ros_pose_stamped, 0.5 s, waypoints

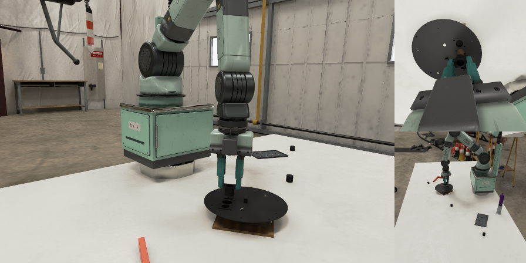R 372 -85 846, 0 0 -100, -81 -59 0, 30. Camera 806 -572 1091, -74 65 -19, 66 75 2
pose: {position: {x: 0.3716, y: -0.0848, z: 0.8458}, orientation: {x: 0.891, y: -0.454, z: -0.001, w: 0.002}}
gripper: {position: 0.0303}

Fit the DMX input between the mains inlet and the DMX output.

pose: {position: {x: 0.3717, y: -0.0909, z: 0.8373}, orientation: {x: 0.887, y: -0.462, z: 0.002, w: 0.002}}
gripper: {position: 0.0004}
